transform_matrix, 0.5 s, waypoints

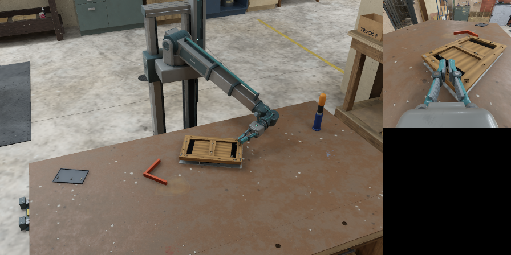R 746 133 78, 37 -92 -16, -93 -38 3, 6. Base. Camera 2134 -567 1209, -79 25 -56, 31 95 -2
matrix: 0.086 -0.926 0.369 0.746 -0.135 -0.377 -0.916 0.133 0.987 0.029 -0.158 0.078; gripper: 0.006
base: 0.000 0.000 0.000

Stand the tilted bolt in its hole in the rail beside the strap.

matrix: 0.086 -0.926 0.369 0.745 -0.135 -0.377 -0.916 0.133 0.987 0.029 -0.158 0.072; gripper: 0.000
